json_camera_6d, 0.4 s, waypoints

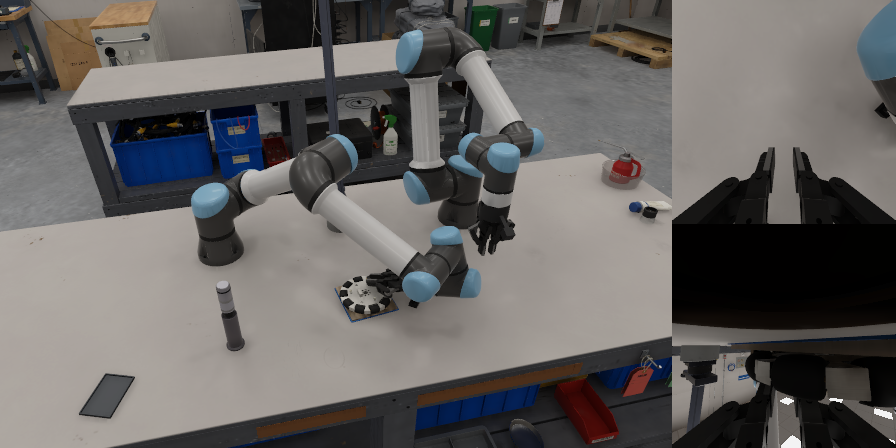R 116 161 1383, -82 3 57, -48 50 -72, 19. L 420 62 1328, 3 83 56, -98 14 -15, 20. Camera 958, -4 -83 -56
{"right": {"position": [0.116, 0.161, 1.383], "rotation": [0.308, 0.863, 0.400, -0.478, 0.504, -0.719], "gripper": 0.019}, "left": {"position": [0.420, 0.062, 1.328], "rotation": [0.201, 0.544, -0.814, -0.979, 0.136, -0.151], "gripper": 0.020}}

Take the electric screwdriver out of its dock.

{"right": {"position": [0.116, 0.160, 1.381], "rotation": [0.306, 0.863, 0.403, -0.478, 0.505, -0.718], "gripper": 0.013}, "left": {"position": [0.420, 0.062, 1.328], "rotation": [0.201, 0.545, -0.814, -0.979, 0.136, -0.151], "gripper": 0.020}}
